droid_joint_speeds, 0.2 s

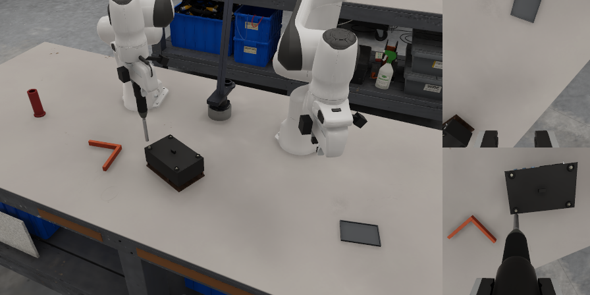R joints 19 -17 18 137 7 61 60, 414 -86 1085, -2 2 -100, 48 88 0, 37. L joints -3 -21 -13 141 -5 60 -71, 469 479 1090, 0 0 -100, 86 51 0, 32. Camera 1274 567 1697, -71 -31 -63, -41 91 1

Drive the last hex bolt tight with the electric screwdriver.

[0.02, 0.04, 0.03, 0.08, 0.01, -0.12, 0.03, 0.99, 0.00, 0.00, 0.00, 0.00, 0.00, 0.00, 0.00, 0.60]
